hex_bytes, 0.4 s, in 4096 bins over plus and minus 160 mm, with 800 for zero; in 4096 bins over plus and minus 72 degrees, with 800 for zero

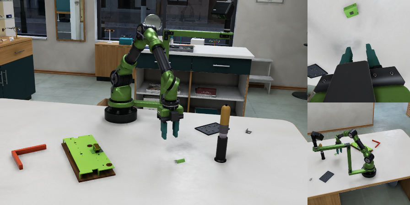R 85 532 1233, 3 100 5, -92 5 -38, 39. Camera 612, 1 31 95, 100 -4 0

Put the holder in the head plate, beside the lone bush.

7473B285287179F96A953
